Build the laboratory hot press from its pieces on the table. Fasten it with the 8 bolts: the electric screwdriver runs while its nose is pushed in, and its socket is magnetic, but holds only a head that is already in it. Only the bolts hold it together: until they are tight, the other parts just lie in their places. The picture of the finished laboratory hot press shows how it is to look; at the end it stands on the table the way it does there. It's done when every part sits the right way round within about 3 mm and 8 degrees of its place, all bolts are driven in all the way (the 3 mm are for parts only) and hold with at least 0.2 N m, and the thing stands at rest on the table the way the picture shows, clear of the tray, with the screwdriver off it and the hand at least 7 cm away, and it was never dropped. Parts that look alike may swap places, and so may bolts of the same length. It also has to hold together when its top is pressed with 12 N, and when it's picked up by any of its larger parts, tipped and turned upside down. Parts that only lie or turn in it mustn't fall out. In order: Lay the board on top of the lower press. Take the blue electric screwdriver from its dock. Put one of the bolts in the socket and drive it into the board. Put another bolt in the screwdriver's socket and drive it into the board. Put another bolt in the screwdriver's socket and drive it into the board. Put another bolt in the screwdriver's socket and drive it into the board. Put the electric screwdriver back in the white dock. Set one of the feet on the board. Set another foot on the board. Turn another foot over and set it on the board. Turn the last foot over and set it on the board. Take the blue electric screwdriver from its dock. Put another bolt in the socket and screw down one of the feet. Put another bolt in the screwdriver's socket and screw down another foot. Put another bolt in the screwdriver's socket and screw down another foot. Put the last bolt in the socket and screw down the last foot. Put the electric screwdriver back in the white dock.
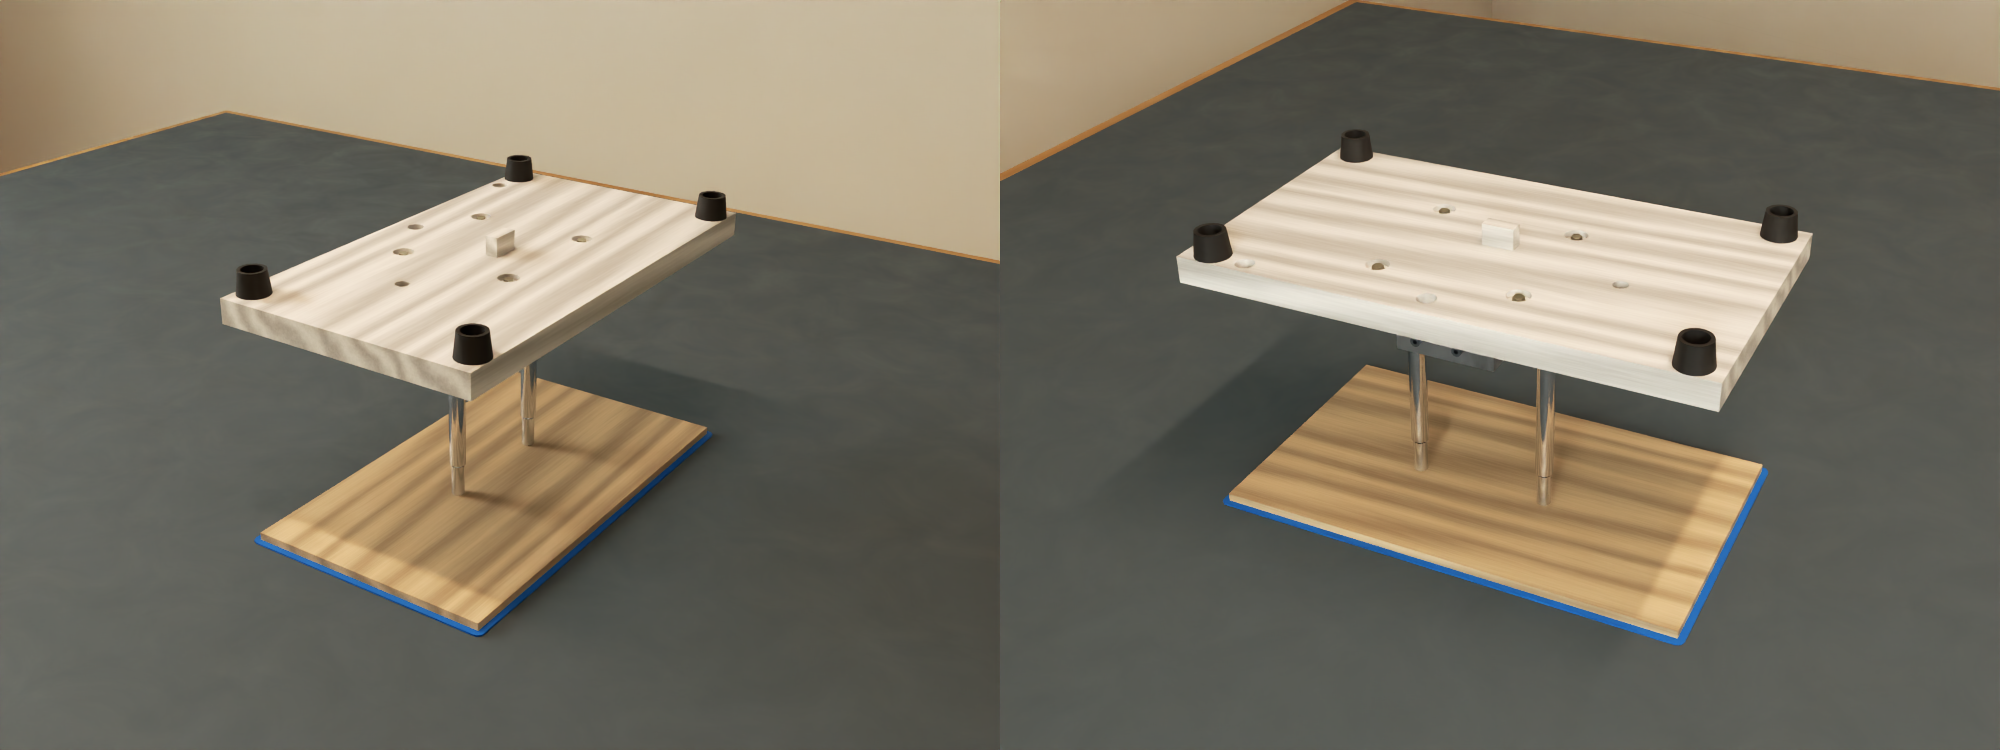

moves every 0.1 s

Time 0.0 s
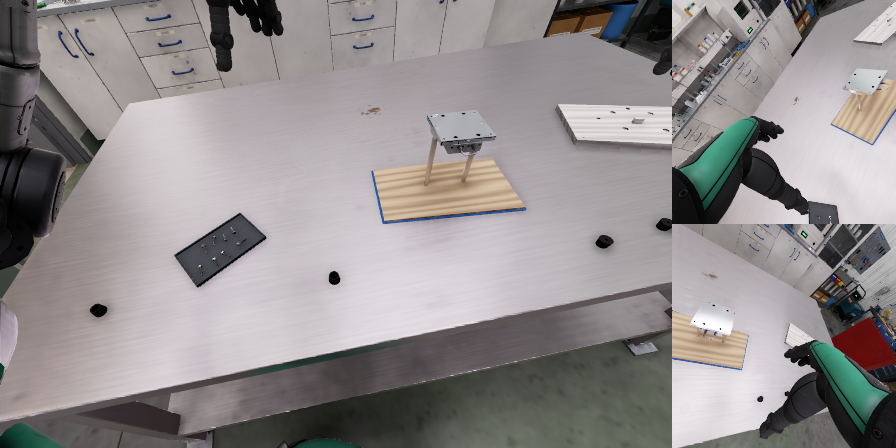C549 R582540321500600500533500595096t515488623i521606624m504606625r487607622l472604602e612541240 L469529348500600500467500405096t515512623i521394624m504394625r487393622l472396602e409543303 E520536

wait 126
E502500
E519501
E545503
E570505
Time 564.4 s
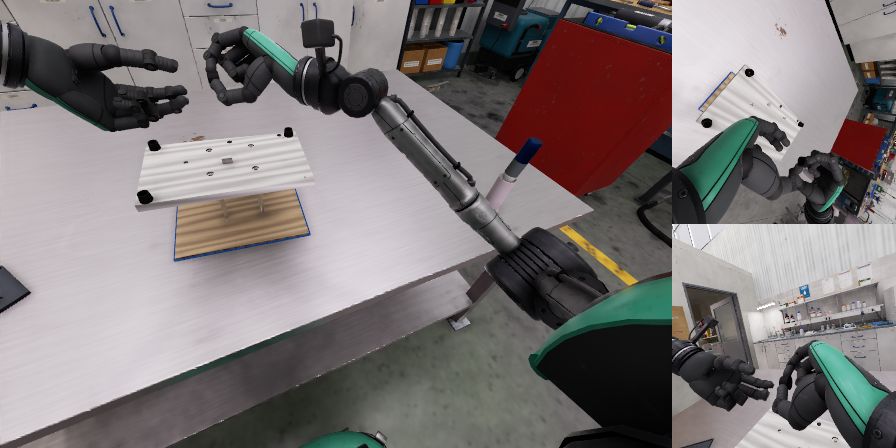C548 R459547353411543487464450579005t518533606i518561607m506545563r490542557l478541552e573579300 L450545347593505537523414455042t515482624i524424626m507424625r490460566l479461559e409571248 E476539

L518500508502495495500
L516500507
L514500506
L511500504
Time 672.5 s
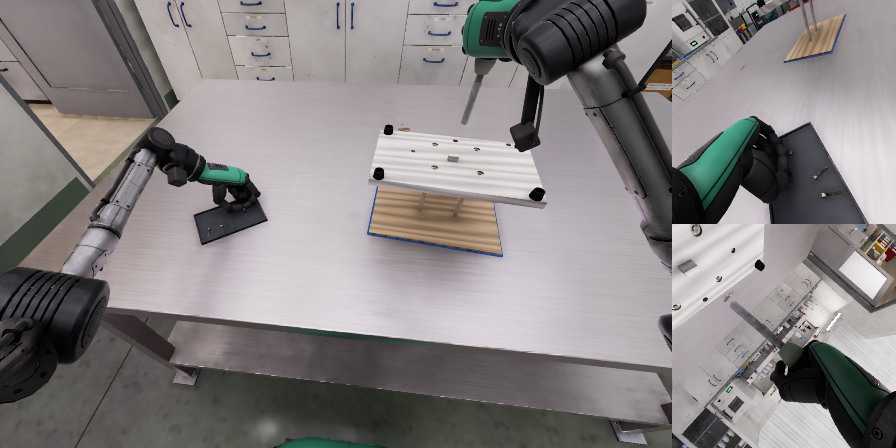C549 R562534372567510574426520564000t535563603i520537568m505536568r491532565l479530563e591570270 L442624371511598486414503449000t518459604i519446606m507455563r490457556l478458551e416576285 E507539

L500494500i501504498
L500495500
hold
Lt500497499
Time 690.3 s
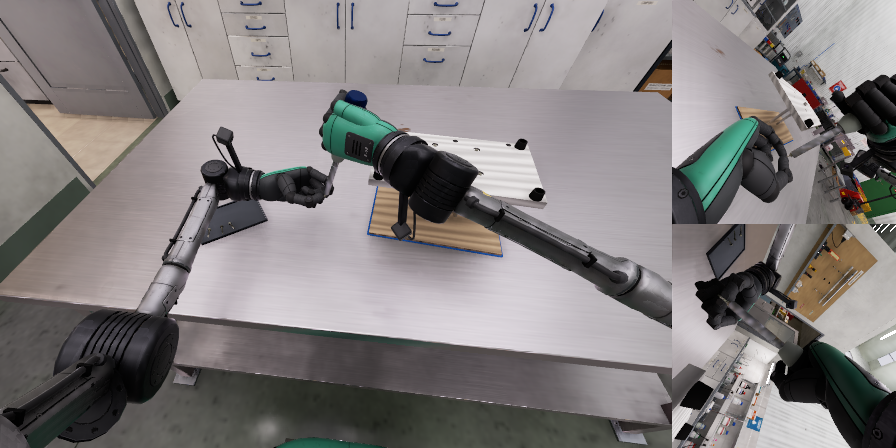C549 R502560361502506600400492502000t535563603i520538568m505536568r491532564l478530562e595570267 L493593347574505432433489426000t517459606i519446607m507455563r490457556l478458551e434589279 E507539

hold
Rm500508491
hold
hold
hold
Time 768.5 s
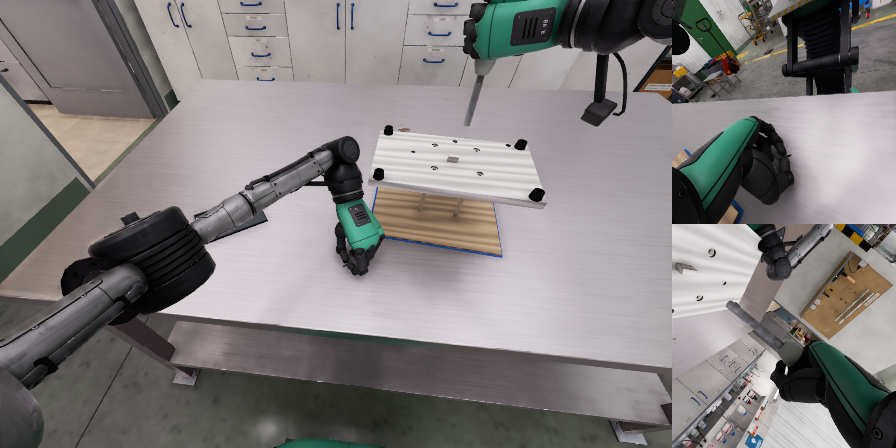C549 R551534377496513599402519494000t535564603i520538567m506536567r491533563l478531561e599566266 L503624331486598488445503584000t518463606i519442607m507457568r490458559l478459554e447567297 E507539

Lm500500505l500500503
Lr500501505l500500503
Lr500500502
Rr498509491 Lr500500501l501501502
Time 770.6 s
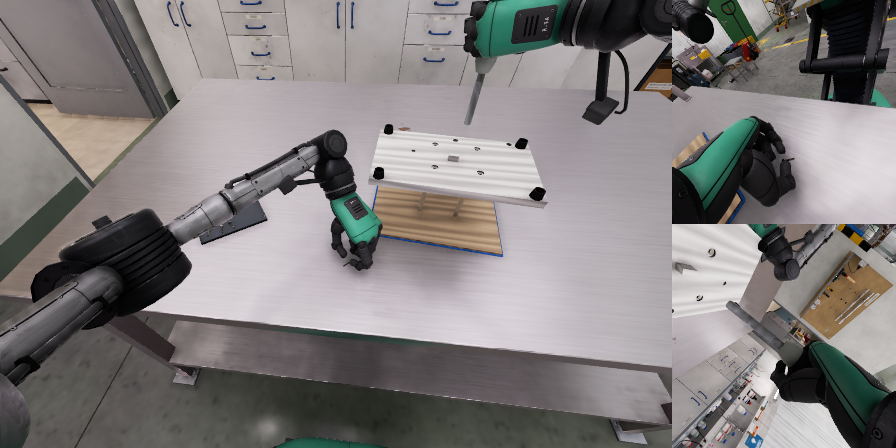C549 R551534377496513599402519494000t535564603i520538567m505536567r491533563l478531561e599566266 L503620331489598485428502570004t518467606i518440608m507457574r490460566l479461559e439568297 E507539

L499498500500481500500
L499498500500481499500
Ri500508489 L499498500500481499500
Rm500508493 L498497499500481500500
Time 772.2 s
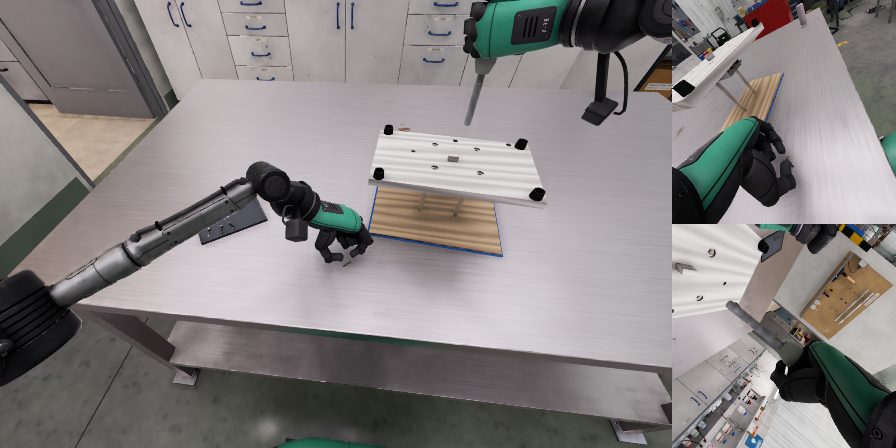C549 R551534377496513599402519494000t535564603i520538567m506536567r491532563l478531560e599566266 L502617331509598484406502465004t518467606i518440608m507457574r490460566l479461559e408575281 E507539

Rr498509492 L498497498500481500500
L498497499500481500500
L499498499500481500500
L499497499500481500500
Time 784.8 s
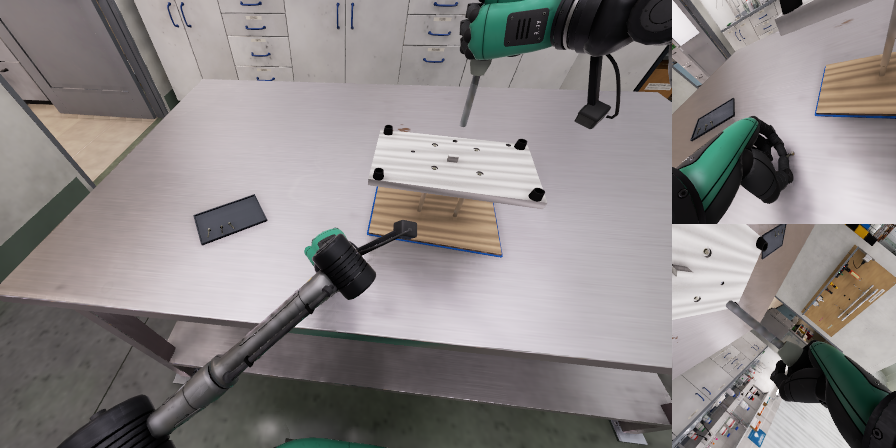C549 R549534376502512599402519500000t535564603i520538567m506536567r491533563l479531561e599566266 L501622330519598511541502409000t518460605i519447607m507455562r489457556l478458551e436602255 E507539

R482499490501516502500 L496492502503509489500
R480498488502518503500r498509491 L496493503503512487500
R477498485502518504500l499510487 L495492504503512486500t501496499
R477498484503518505500 L495490505502512485500
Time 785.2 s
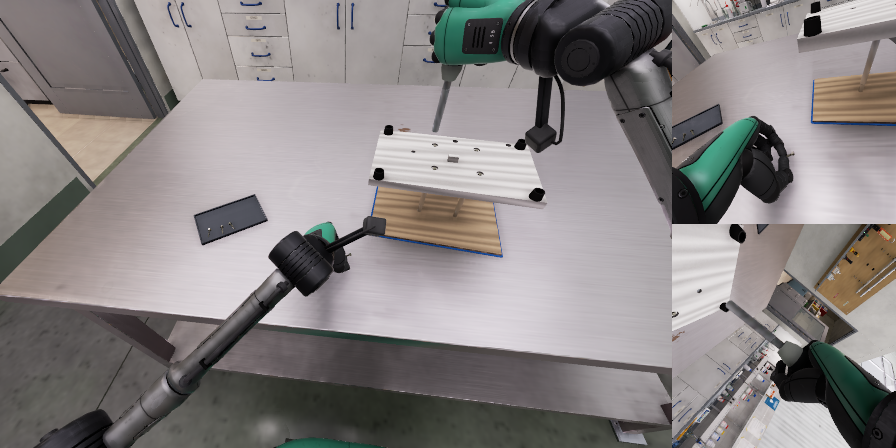C549 R542534371526510596404514524000t535564603i520538567m506536567r491532563l478531560e595571266 L500618332539592510526499403000t518459605i519447607m507455562r489457556l478458551e426602251 E507539

R480499486502517504500 L494488507502512485500
R483499488502515504500 L494487508501512485500e473492499
R484500489501513504500i500508489 L494486509500512485500
R484501489500513504500r499509492 L493486510500512485500
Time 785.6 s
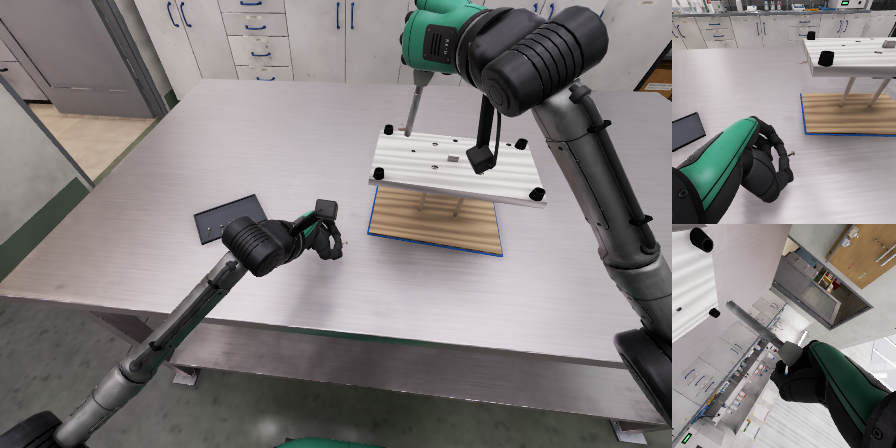C549 R535534366545510589411507544000t535564603i520538567m506536567r491532563l478531560e584577269 L499612335558581502507497400000t518459605i519447607m507455562r489457556l478458551e416599250 E507539

R484501489499513504500 L494487510499512485500
R484502489499513504500e469508507 L495490509498512485500
R485503490498513504500 L495491508498512486500
R485505491497513504500e478497510 L494491508497512486500
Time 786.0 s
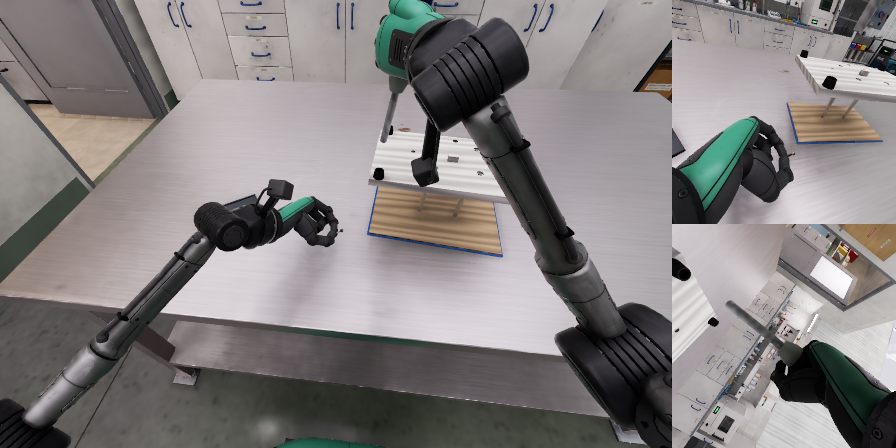C549 R529536361560514579420503560000t535564603i520538567m506536567r491532563l478531560e572580272 L497607338573567488489494401000t519459606i519447607m507455562r489457556l478458551e409594253 E507539

R485505492497513504500e487490513 L495491508496512486500i500505498
R486507492497513504500e489487514 L496491509496512486500
R488510493496513504500e489487513 L496492508495512486500t500496498
R489511493495512504500e489487512 L496491508495512486500
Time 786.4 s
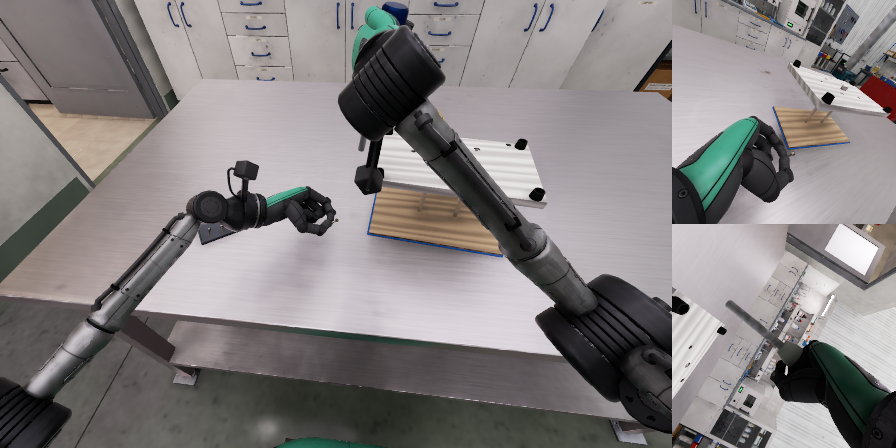C549 R524540358573521566433502574000t535564603i520538567m506536567r491533563l478531560e567576278 L496603341581550470470492405000t519459606i519447607m507455562r489457556l478458551e408592258 E507539

R490512493495512504500i501508490e488488510 L497490508494512486500i501504497
R490515493495512503500 L498491508493512487500
R491518493495513503500 L497491508493512487500
R490520493496512503500 L497492508493511487500
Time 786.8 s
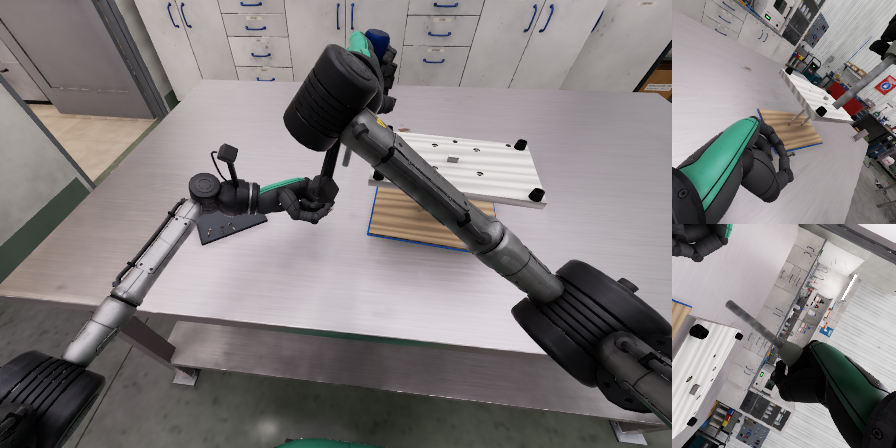C549 R521547354582528550447505585000t535564603i520538567m506536567r491533563l478531560e560573281 L494599344582530452452491413000t518459606i519447607m507455562r489457556l478458551e414592266 E507539

R490520493496512503500l499510487 L497491508492511488500
R491519493497511503500 L498491507492512489500
R494516494497510503500 L499492506493510491500
R496513494498508502500e493496503 L500494505494508493500
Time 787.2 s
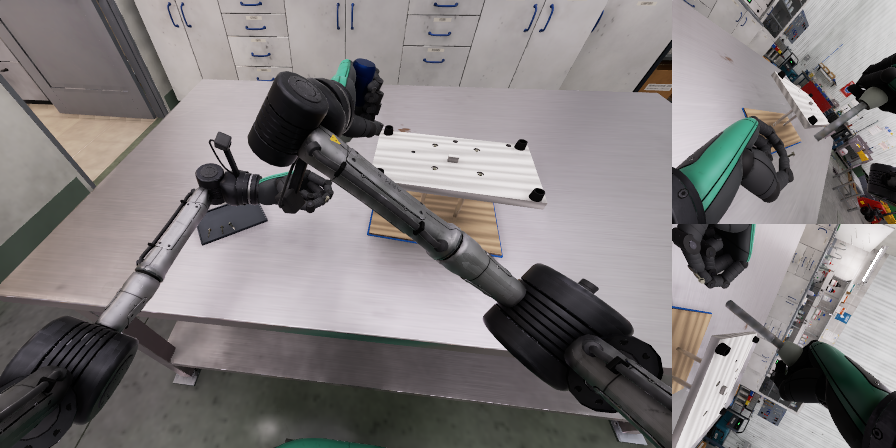C549 R518556351588533535461507592000t535564603i520538567m506536567r491533563l478531560e552574280 L494595346577511437438490422000t518459606i519447607m507455562r489457556l478458551e422589275 E507539

R497510495499506502500 L499496503495506495500
R498508497499505502500e500495504 L499497502497505496500
R497508499 L500498501498503498500
R498507499500502501500e502496502
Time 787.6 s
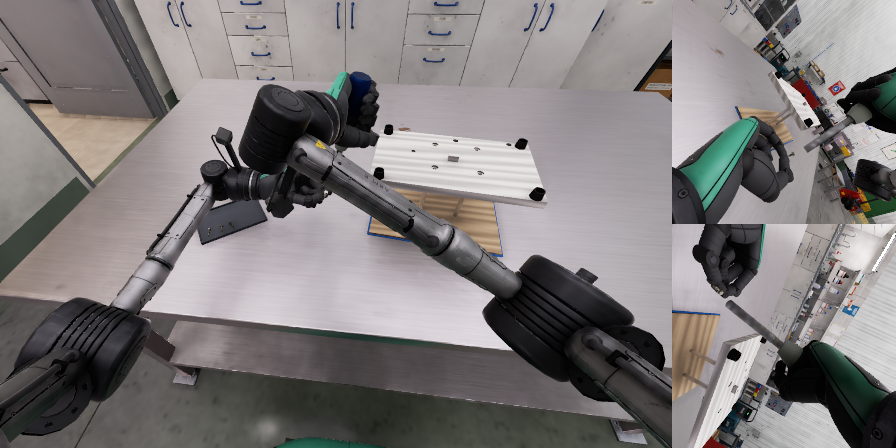C549 R517559350589534530466507594000t535564603i520538567m506536567r491533563l478531560e552572282 L493593347573505432433490427000t518459606i519447607m507455562r489457556l478458551e425586279 E507539

R498506499
R499504500
R499504500i501509490
hold
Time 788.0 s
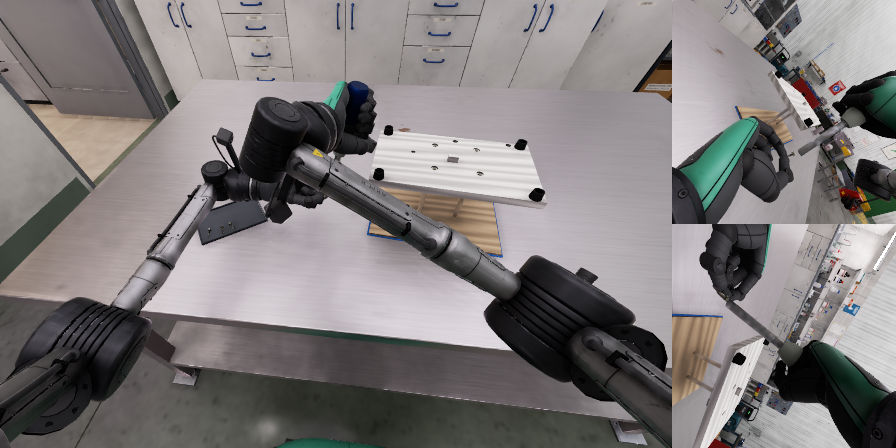C549 R516562350589534529467507594000t535564603i520538567m506536567r491533563l478531560e552572282 L493594347573505432433490427000t518459606i519447607m507455562r489457556l478458551e426586280 E507539

hold
hold
hold
Rr500509492
hold
hold
Rr499509492
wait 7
Rr498509492
Rl500511488
hold
hold
Rm499508493 Li501504498
Rr499509492
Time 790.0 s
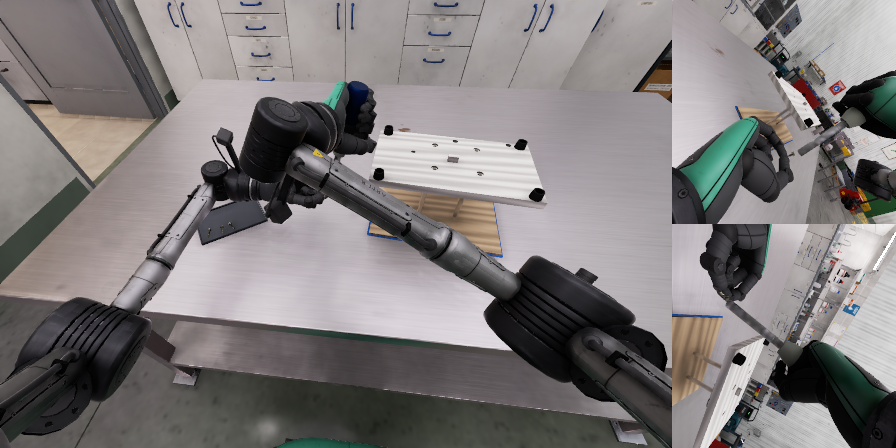C549 R516562350589534529466507594000t535564603i520538567m505536567r490533563l479531561e552572282 L493594347573505432433490427000t518459606i519447607m507455562r489457556l478458551e426586280 E507539

Rl499510487 Lt500495497
hold
hold
hold
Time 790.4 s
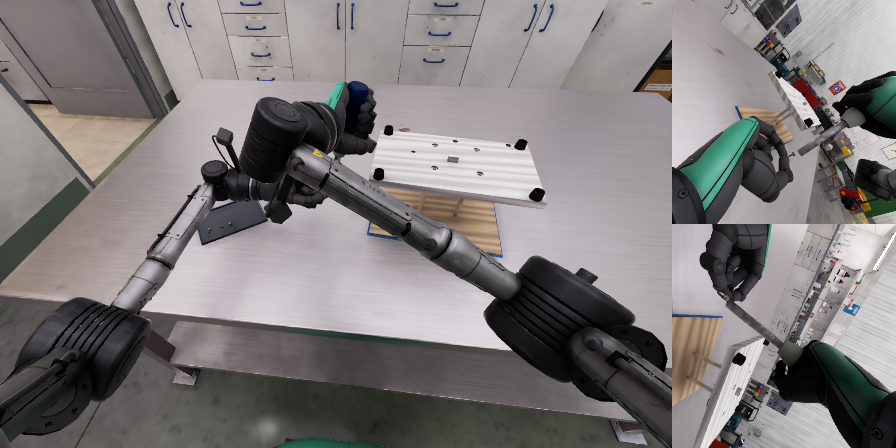C549 R516562350589534529466507594000t535564603i520538567m505536567r491533563l478531560e552572282 L493594347573505432433490427000t518459606i520447607m507455562r489457556l478458551e426586280 E507539

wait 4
Rm500508493
R500499499
hold
Lt501495497
R500500500
R500501501r500509492
R499501502
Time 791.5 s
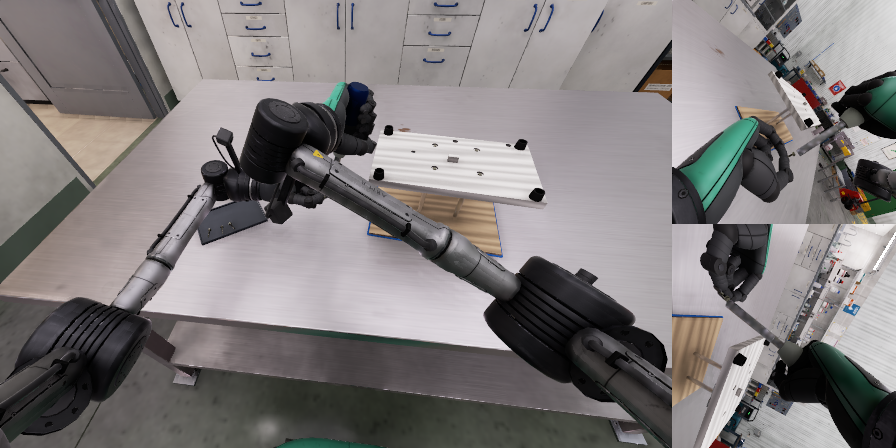C549 R516562350589534529467507594000t535564603i520538567m505536567r491533563l478531560e552572282 L493594347573505432433490427000t518459606i520447607m507455562r489457556l478458551e426586280 E507539

R499501502
R499500502r499509492
hold
R499500500
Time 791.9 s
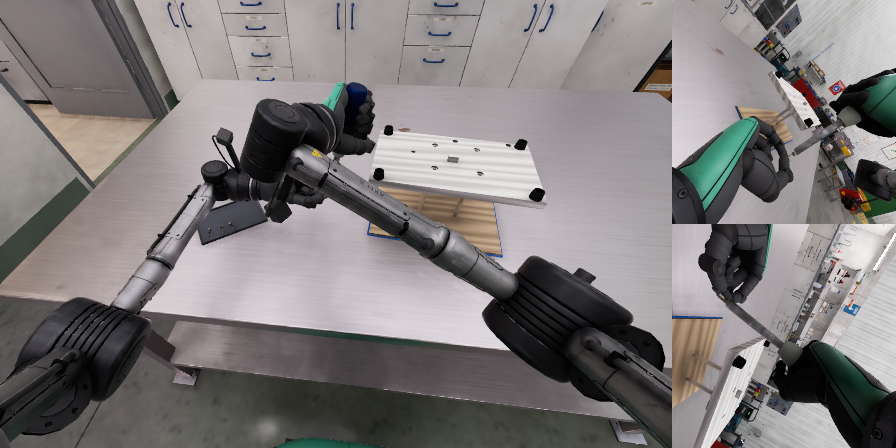C549 R516563351589534529466507594000t535564603i520538567m505536567r491533563l478531560e552572282 L493594347573505432433490427000t518459606i520447607m507455562r489457556l478458551e426586280 E507539

R499501499
R499501499500499500500
R500500500501498500500
R500500501501496500500
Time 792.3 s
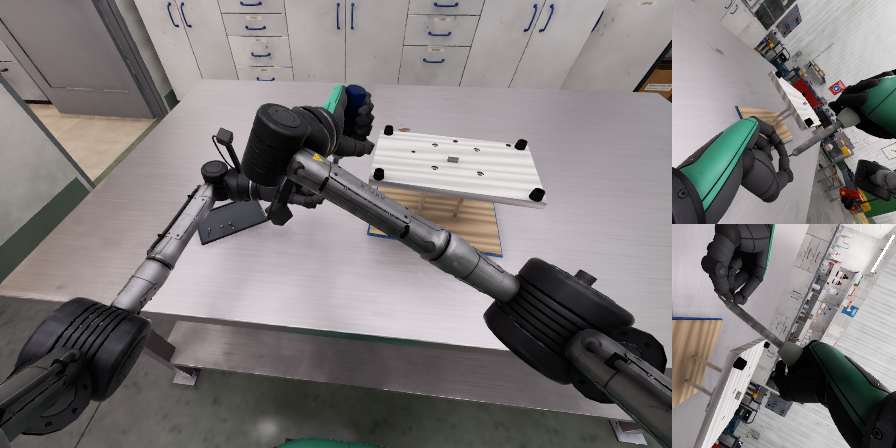C549 R516563351589534531465506593000t535564603i520538567m505536567r491533563l478531560e552572281 L493594347573505432433489427000t518459606i520447607m507455562r489457556l478458551e426586280 E507539

R500499502501494500500
R499499502502491500500
R498499503503489500500
R498499504504487500500r498509492l499510488
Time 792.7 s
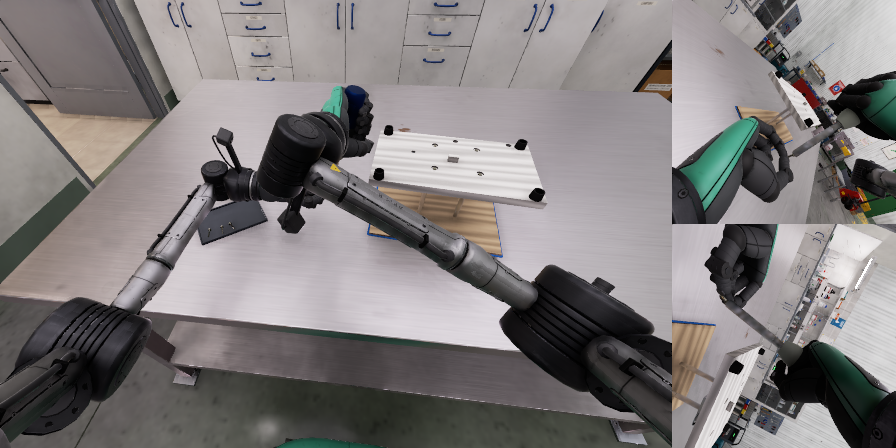C549 R515563353584532545452503588000t535564603i520538567m505536567r491533563l478531560e557574280 L493594347573505432433490427000t518459606i520447607m507455562r489457556l478458551e426586280 E507539

R498498505504485500500
R498498505504484500500 L500499500
R497498505504484500500m500508493
R496499505504483500500
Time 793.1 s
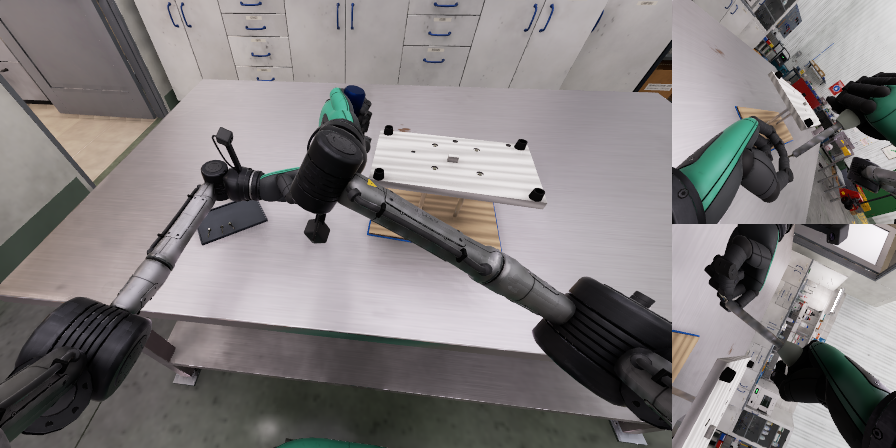C549 R513563356571528564433499574000t535564603i520538567m505536567r490533563l478531560e566576277 L493593347573505432433490427000t518459606i520447607m507455562r489457556l478458551e426586280 E507539

R496498505505483500500
R496498505505482500500e527498493
R496498505504482500500
R495498504504483500500r499509492
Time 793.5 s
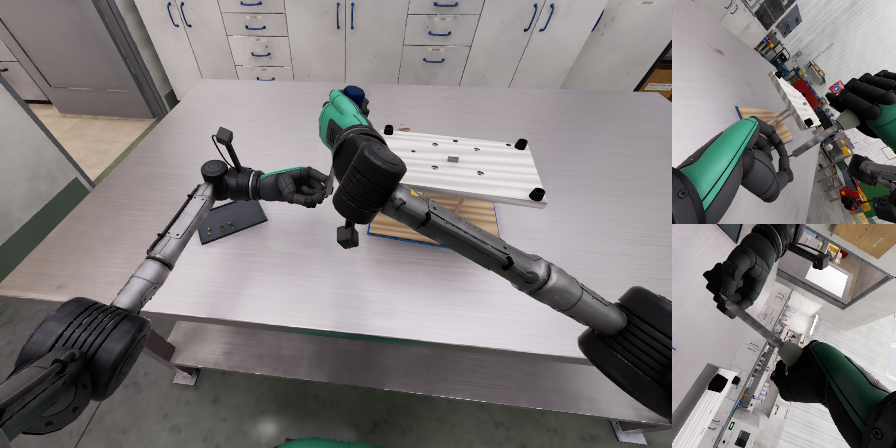C549 R510562359552523582416495555000t535564603i520538567m506536567r490533563l478531560e577576274 L493593347573505432433490427000t518459606i520447608m507455562r489457556l478458551e426586280 E507539

R494497503504483500500
R494498503504483499500l499510487
R495498502505482499500
R495498502505482500500
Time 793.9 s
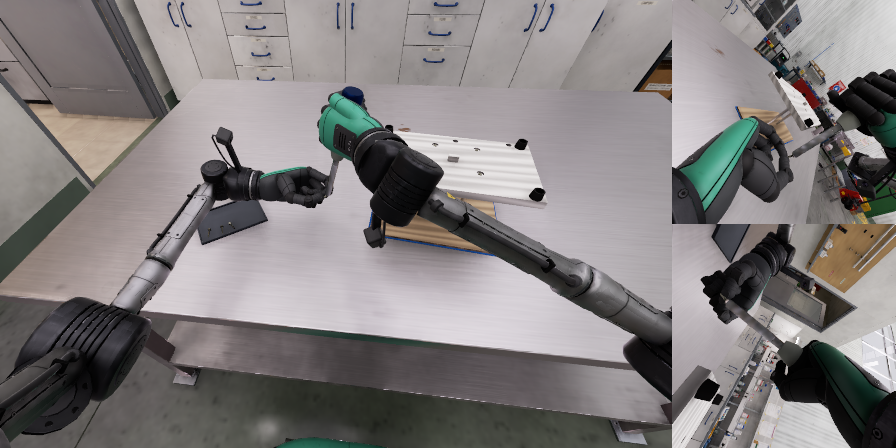C549 R507561361530516594405493532000t535564603i520538567m506536567r490533563l478531560e586574271 L493593347573505432433490427000t518459606i520447608m507455562r489457556l478458551e426586280 E507539

R495498502504483500500
R495498502504485500500r500509491
R496498501503486500500
R497498501503488500500
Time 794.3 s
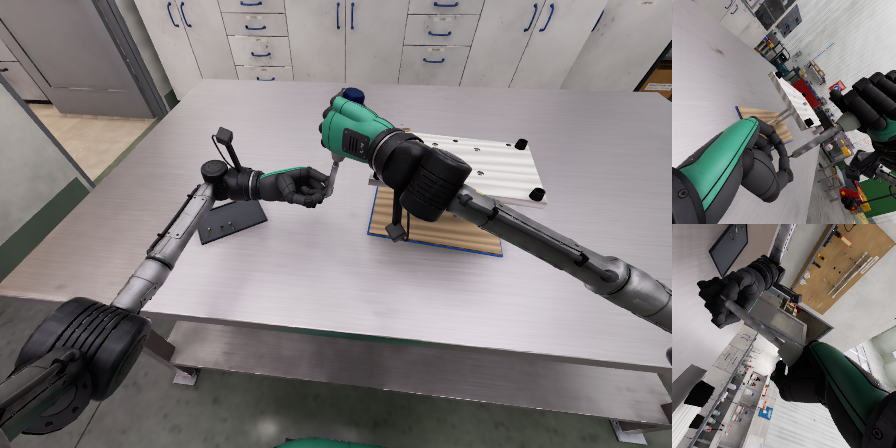C549 R504560361509510599401492510000t535564603i520538567m506536567r491533563l478531560e593571268 L493593347573505432433490427000t518459606i520447608m507455562r489457556l478458551e426586280 E507539

R497499501502491500500r499509492
R497500501501493499500l500510488
R498499500501495499500
R499498500501497500500
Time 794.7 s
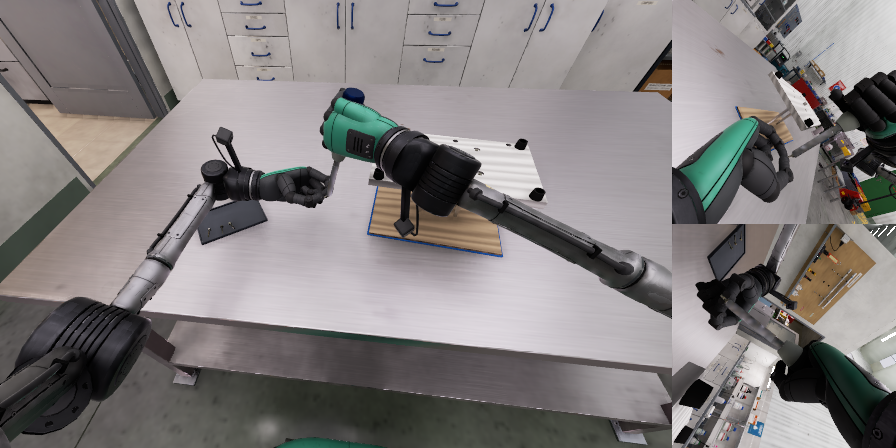C549 R502560362500508600400492501000t535564603i520538567m506536567r491533563l478531560e596568268 L493593347573505432433490427000t518459606i520447608m507455562r489457556l478458551e426586280 E507539

hold
hold
hold
hold
Rl500510488
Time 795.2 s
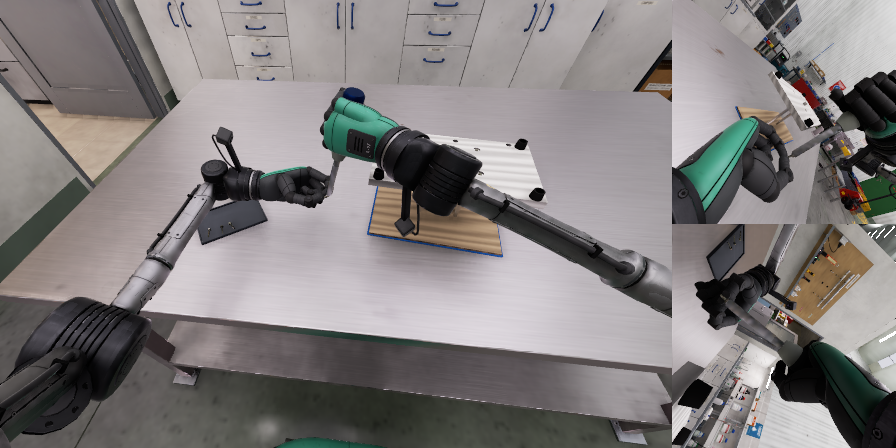C549 R502560362500508600400492500000t535564603i520538567m506536567r491533563l478531560e596568268 L493593347573505432433490427000t518459606i520447608m507455562r489457556l478458551e426586280 E507539

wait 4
Rr498509492
Ri500509490
Rm500508494l499510488
hold
Rr499509492
hold
R500500499499500499500
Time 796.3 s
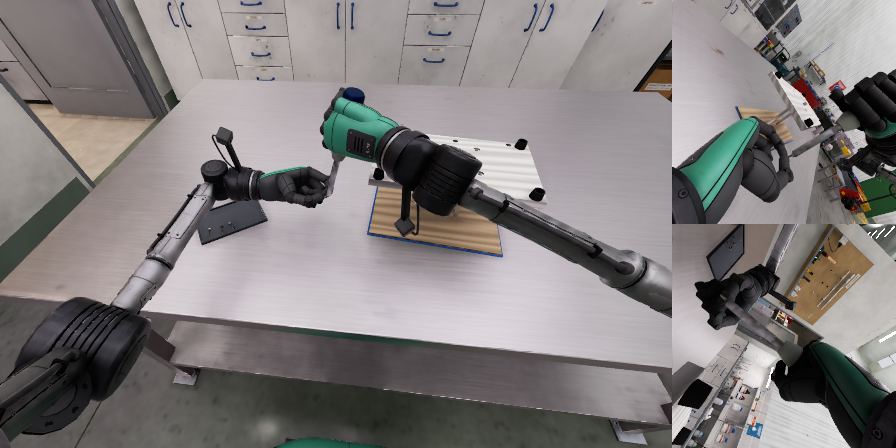C549 R502560362500508600400492500000t535564603i520538567m506536568r490533563l478531560e596568268 L493593347573505432433489427000t518459606i520447608m507455562r489457556l478458551e426586280 E507539

hold
R500499500
hold
Lt501496497
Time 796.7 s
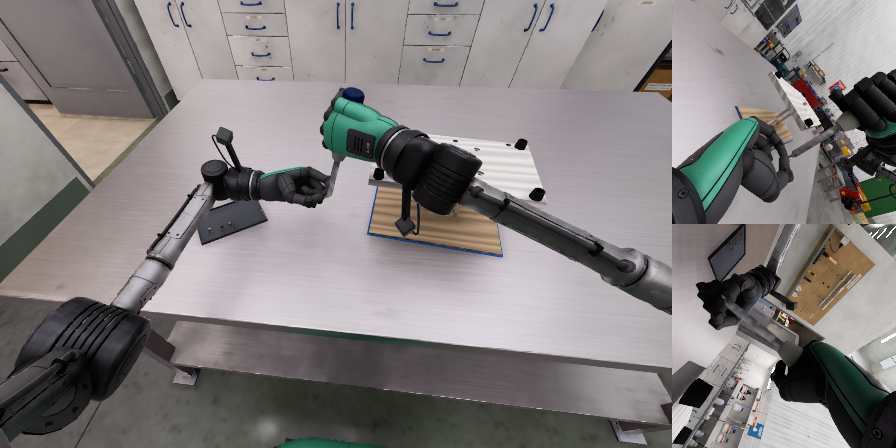C549 R502560362500508600400493500000t535564603i520538567m506536568r490533563l478531560e596567268 L493593347573505432433490427000t519459606i520447608m507455562r489457556l478458551e426586280 E507539

Ri501508490m499508493
Rl500510488
hold
Rm500508493 Lt501495497
